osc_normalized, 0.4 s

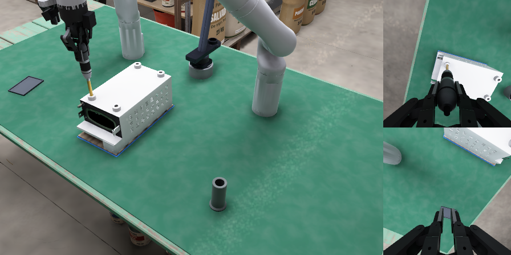R 399 -330 300, 0 0 -100, 87 50 0, 14. L 505 -67 303, 0 -1 -100, -94 -34 0, 29. Camera 1078 749 826, -61 -45 -65, -60 80 1

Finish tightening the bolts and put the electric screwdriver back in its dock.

[0.000, 0.000, 0.000, 0.000, 0.000, 0.000, 0.66, 0.002, 0.043, 0.173, 0.000, 0.000, 0.000, 1.00]
